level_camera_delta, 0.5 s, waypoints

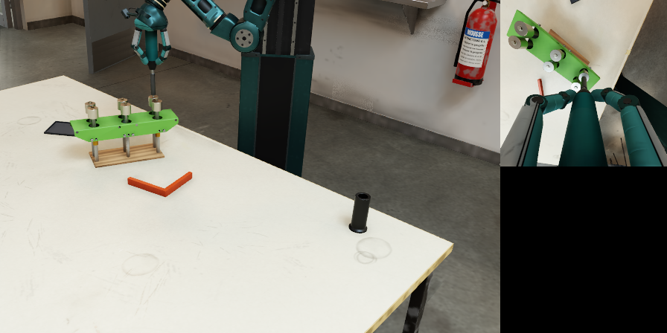R -263 514 1649, 0 100 0, 83 0 56, 26, tips 0 -22 152, 19 11 152, -17 10 152. Base. Camera 1572, 2 46 89, 100 -5 0

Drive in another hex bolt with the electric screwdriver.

R501502500500500500485t502534478i464467463m532487477 B500500500
